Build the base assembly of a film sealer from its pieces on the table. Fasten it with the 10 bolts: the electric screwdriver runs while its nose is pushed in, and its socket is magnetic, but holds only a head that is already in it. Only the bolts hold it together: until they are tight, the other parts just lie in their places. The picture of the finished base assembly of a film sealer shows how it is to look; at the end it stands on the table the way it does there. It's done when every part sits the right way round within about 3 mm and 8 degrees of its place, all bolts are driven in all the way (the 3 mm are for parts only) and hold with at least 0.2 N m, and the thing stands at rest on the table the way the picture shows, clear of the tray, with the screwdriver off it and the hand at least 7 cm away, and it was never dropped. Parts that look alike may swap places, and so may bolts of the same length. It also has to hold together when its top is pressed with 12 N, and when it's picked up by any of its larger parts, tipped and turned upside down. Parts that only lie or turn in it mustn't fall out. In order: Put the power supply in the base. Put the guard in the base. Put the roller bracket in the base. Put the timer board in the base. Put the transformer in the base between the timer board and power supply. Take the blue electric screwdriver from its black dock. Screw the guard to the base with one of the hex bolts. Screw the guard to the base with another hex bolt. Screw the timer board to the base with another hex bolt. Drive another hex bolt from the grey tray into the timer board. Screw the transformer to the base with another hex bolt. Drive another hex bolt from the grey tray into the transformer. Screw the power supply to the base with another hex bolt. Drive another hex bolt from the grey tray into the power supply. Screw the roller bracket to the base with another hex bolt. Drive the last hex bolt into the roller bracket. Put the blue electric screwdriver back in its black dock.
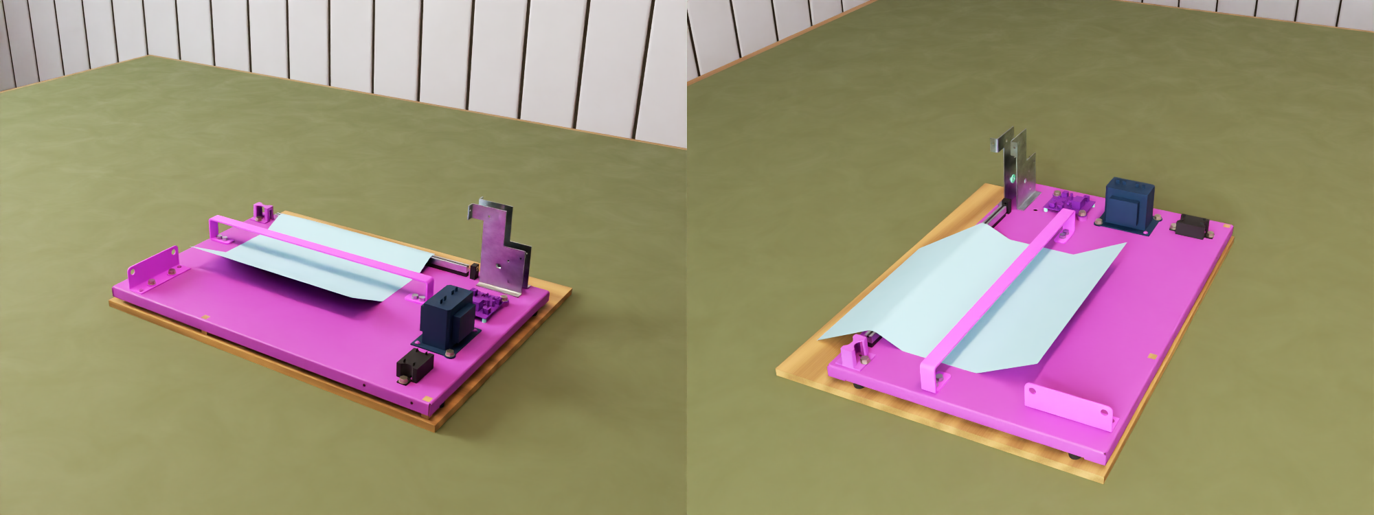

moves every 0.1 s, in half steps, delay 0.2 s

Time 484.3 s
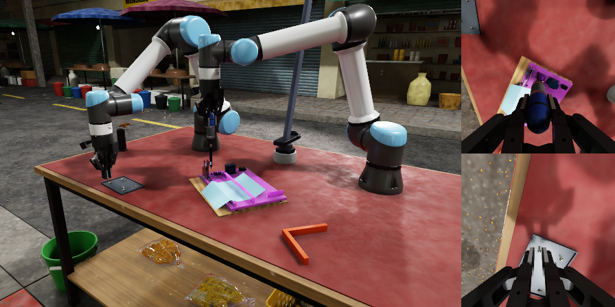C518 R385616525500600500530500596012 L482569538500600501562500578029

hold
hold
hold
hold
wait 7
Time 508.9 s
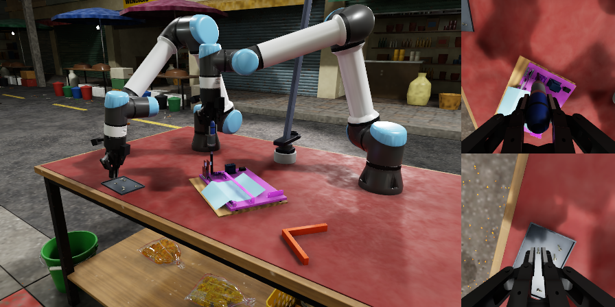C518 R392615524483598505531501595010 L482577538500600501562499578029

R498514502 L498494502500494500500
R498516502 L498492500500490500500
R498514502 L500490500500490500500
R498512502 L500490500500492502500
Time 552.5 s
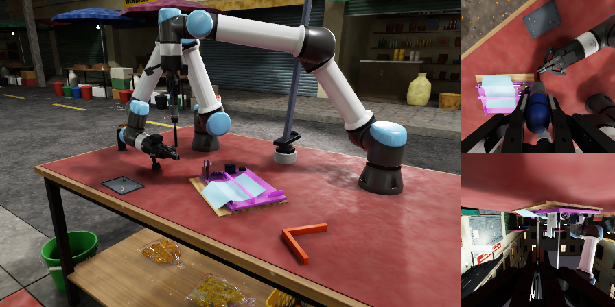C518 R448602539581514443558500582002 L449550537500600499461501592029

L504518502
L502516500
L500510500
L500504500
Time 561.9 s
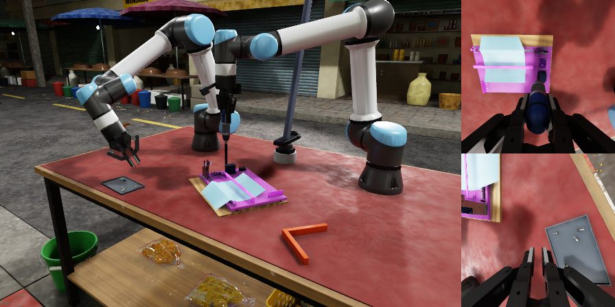C518 R412603523544590504422540452012 L496565537500600499458501591029

R482518480482450528500
R484520480484450528500
R486524482486450528500
R490526483488452527500
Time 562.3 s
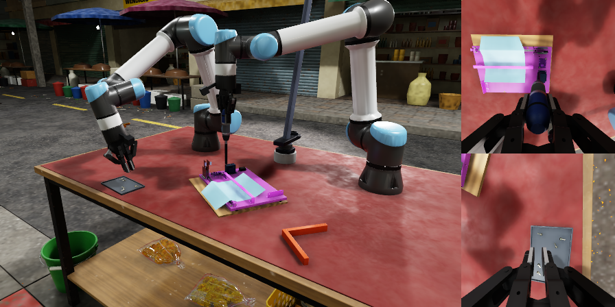C518 R408607518523597504442518421012 L496565537500600499458501591029

R494526487491462523500
R495524491494476515500
R496520498497490508500
R498514498499496504500
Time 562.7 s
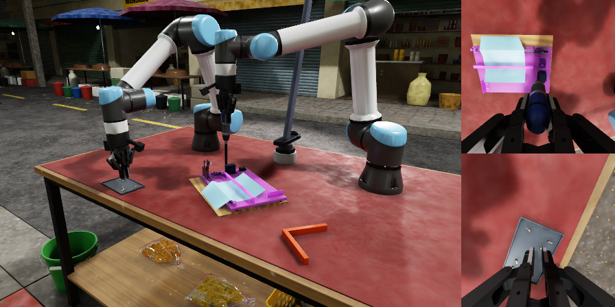C518 R406612514504600501471502404012 L496565537500600499458501591029

R500508500
R500504500
hold
hold
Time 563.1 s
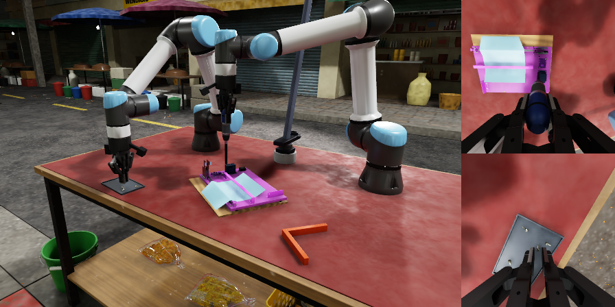C518 R405615513500600500477500403012 L496565537500600499458501591029

hold
hold
hold
hold
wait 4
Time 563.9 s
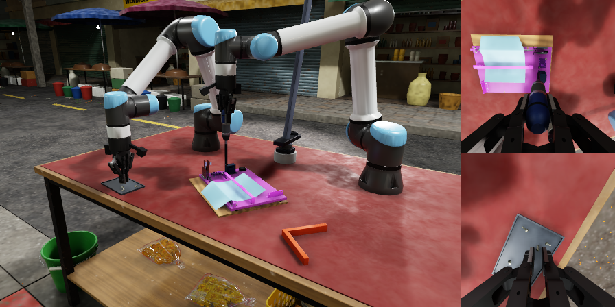C518 R405615513500600500476500403012 L496565537500600499458501591029

hold
hold
hold
hold
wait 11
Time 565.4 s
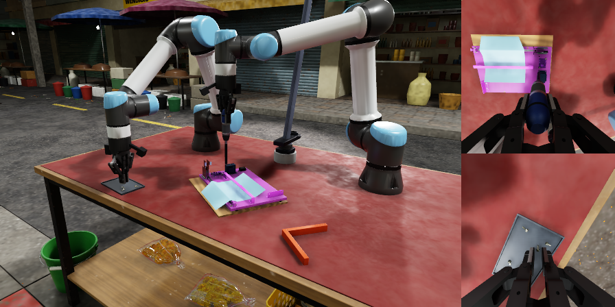C518 R405615513500600500476500403012 L496565537500600499458501591029

hold
hold
hold
hold
hold
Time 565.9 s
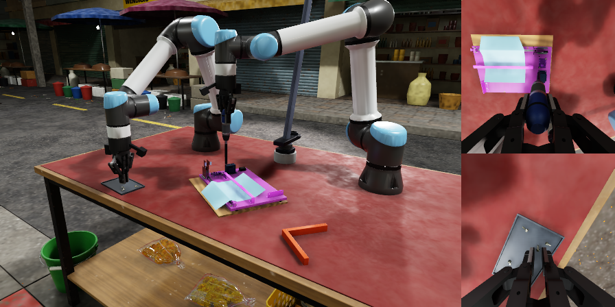C518 R405615513500600500476500403012 L496565537500600499458501591029

hold
hold
hold
hold
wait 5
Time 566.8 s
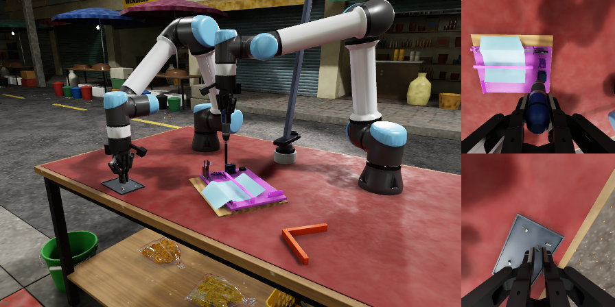C518 R405615513500600500476500403012 L496565537500600499458501591029

hold
hold
hold
hold
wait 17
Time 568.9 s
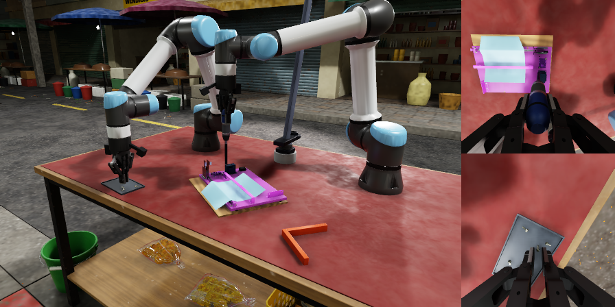C518 R405615513500600500476500403012 L496565537500600499458501591029

hold
hold
hold
hold
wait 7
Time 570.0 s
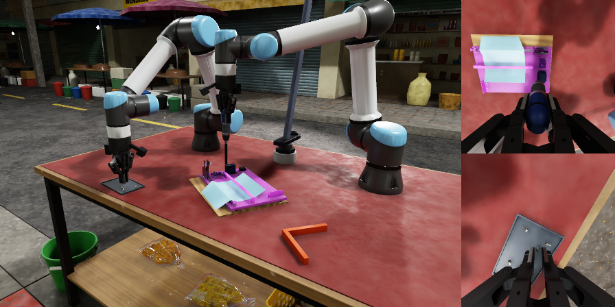C518 R405615513500600500476500403012 L496565537500600499458501591029

hold
hold
hold
hold
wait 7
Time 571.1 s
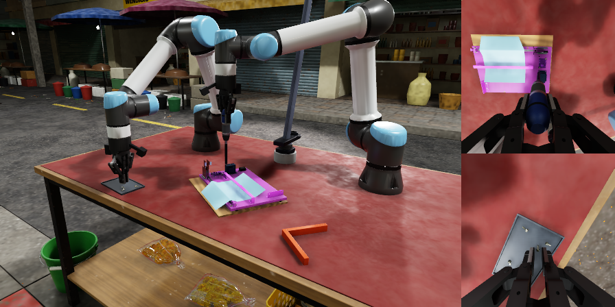C518 R405615513500600500476500403012 L496565537500600499458501591029

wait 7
L500500500
R498500502 L500504502
R494502501 L502510502
R490504503 L502518502
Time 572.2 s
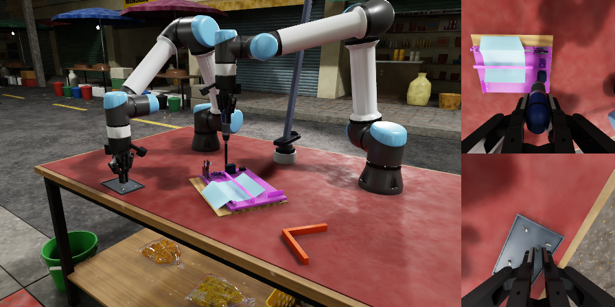C518 R405615513500600500476500403012 L496566537500600499458501591029

R490508503500498500500 L500522500
R490512503 L500524500
R490516503 L500524500
R494516503 L500518500
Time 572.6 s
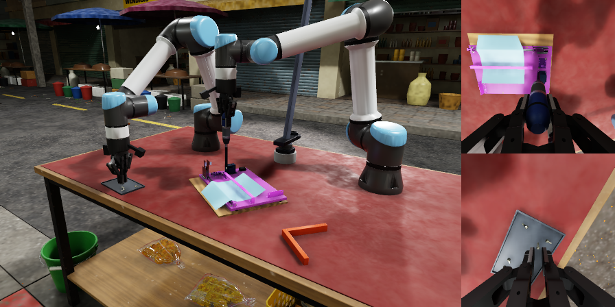C518 R403616514500600500477500403012 L496569537500600499458501591029

R496514501500498500500 L500512500
R498510500 L500506502
R500506500 L500502502
R500504500
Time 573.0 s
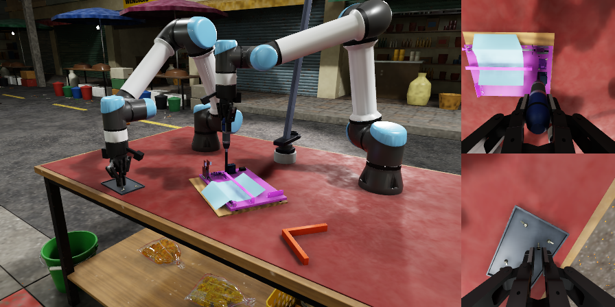C518 R402619514500600500478500402012 L496574537500600499458501591029

R500504498
hold
hold
hold
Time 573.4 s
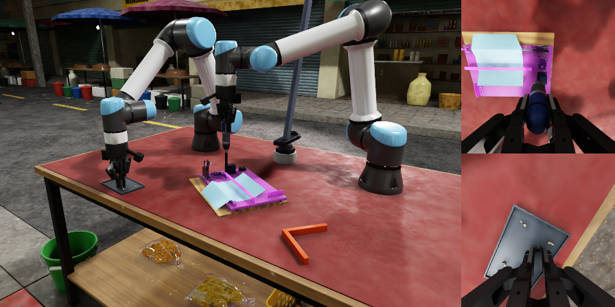C518 R402621514500600500478500402012 L496574537500600499458501591029

hold
hold
hold
hold
hold
hold
hold
hold
hold
L500500500
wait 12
L502498500
hold
hold
hold
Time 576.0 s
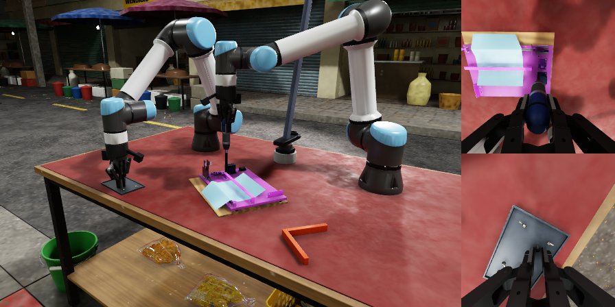C518 R402621514500600500478500402012 L497574537500600499458501591029

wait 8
R500500500500500500488
L500502502
hold
hold
L500500500
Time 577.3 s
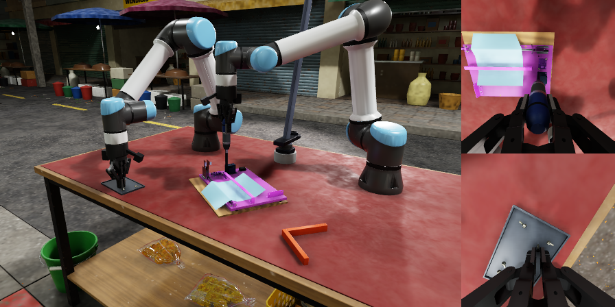C518 R402621514500600500478500402006 L497575537500600499458501591029

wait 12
L500498500
hold
hold
hold
hold
L500500498
hold
hold
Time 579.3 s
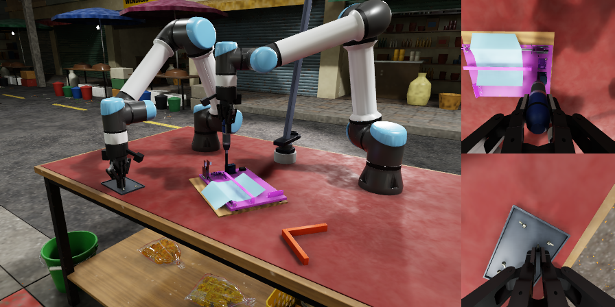C518 R402621514500600500478500402006 L497575538500600499458501591029

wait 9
R500498500
R500496500 L500502502
R500492500 L500506502
R500488502 L500510500
R497484506 L502510500
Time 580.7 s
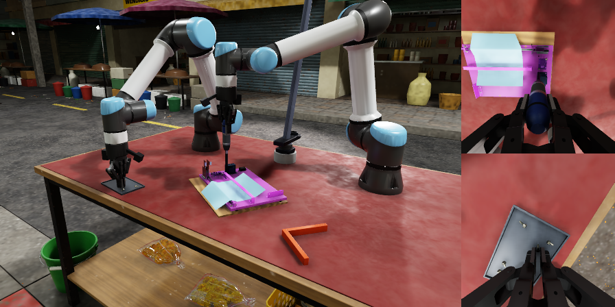C518 R402620514500600500478500402006 L497575537500600499458501591029

R498486514
R499490520
R497498520
R498504518
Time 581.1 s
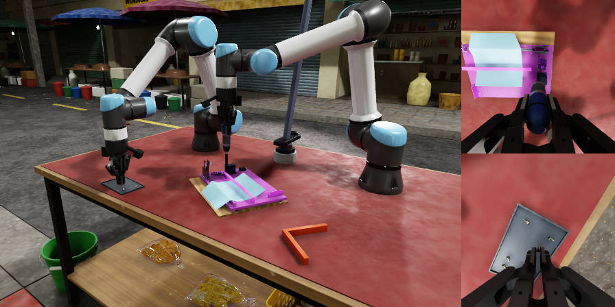C518 R401617516500600500478500402006 L497576538500600499458501591029

R498510514
R499510506
R500512502
R500512500
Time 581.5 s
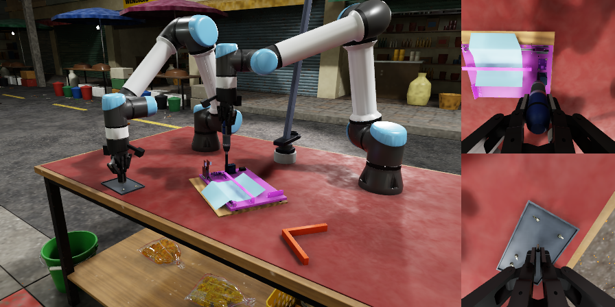C518 R401618519500600500478500402006 L497576538500600499458501591029

R500510500 L500508500
hold
R500502502
hold
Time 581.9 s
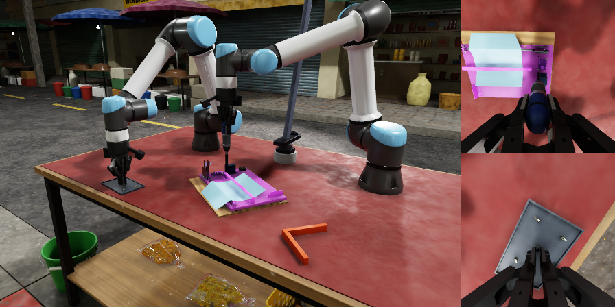C518 R401620520500600500478500402006 L497577538500600499458501591029

hold
R500500500500500500515
R500500500500500500506
hold
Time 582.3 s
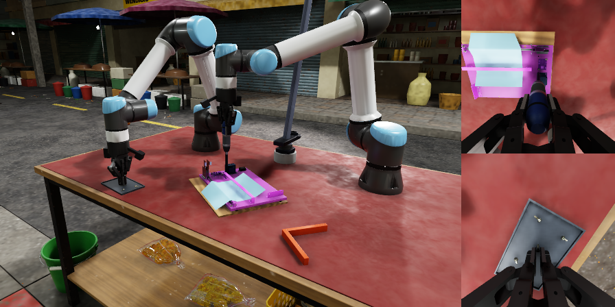C518 R401620520500600500478500402006 L497577538500600499458501591029

hold
hold
hold
hold
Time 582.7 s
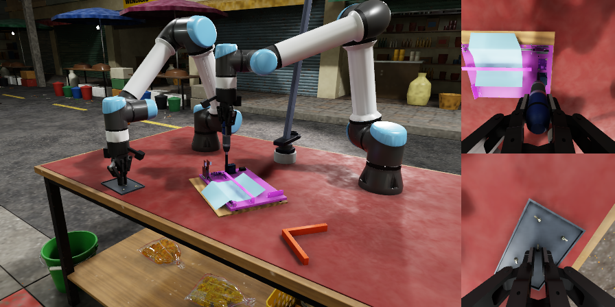C518 R401620520500600500478500402012 L497577538500600499458501591029

hold
hold
R500496500
R502492500500500498500 L502506500
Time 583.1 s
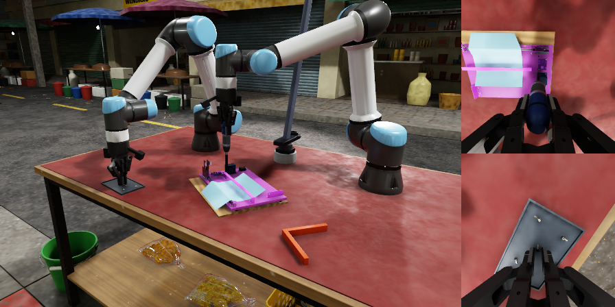C518 R401620520500600500478500402012 L497577538500600499458501591029

R504488499499500494500
R508486497497500490500
R512482498496500483500 L500506500
R513482496496500481503
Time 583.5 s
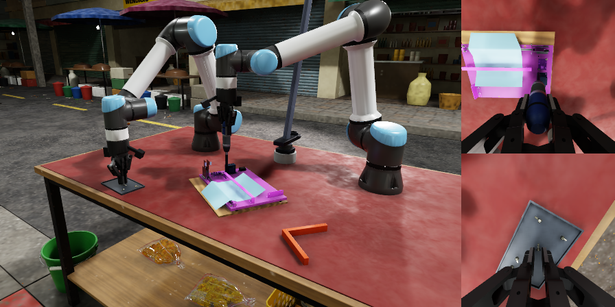C518 R401619520502600500478500402012 L497577538500600499458501591029

R511486495496500483500
R508492499496500487500
R504496499497500492500 L500506500
R500500500501500496494
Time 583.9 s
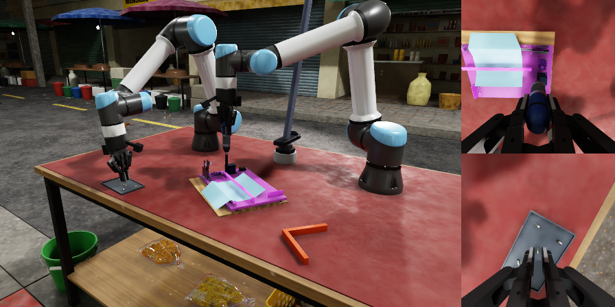C518 R404615519514599497478500402012 L497577538500600499458501591029

hold
R500500500 L502506500
hold
L502508500
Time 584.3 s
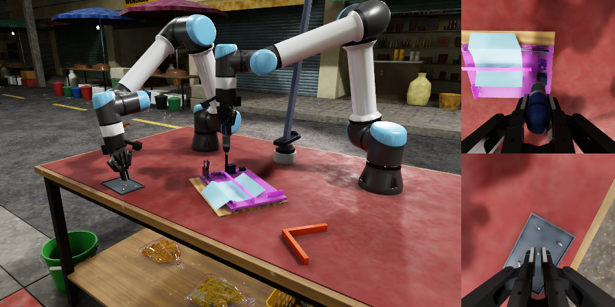C518 R404615519517598496478500402009 L497577538501600499458501591029

L500508500
hold
hold
hold
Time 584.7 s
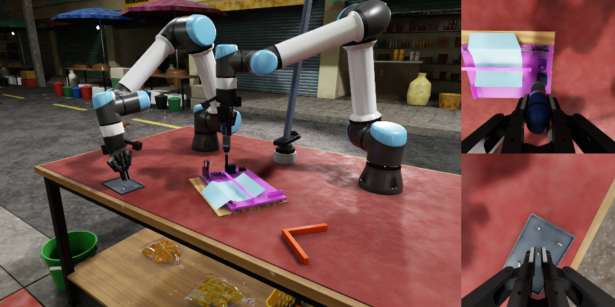C518 R404615519517598496478500402009 L497577538500600499458501591029

hold
L502508500
hold
hold
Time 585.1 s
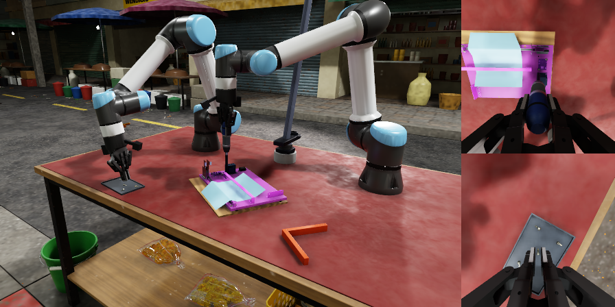C518 R404615519517598496478500402009 L497577538500600499458501591029

hold
hold
hold
hold
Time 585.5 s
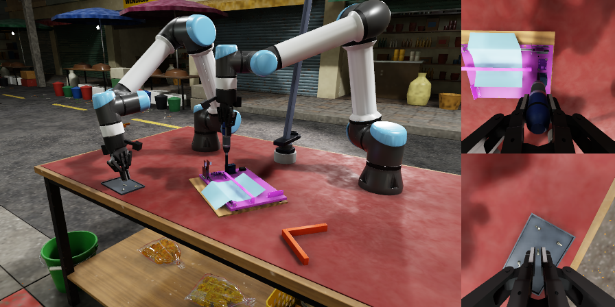C518 R404615519517598496478500402009 L497577538500600499458501591029

hold
hold
hold
hold
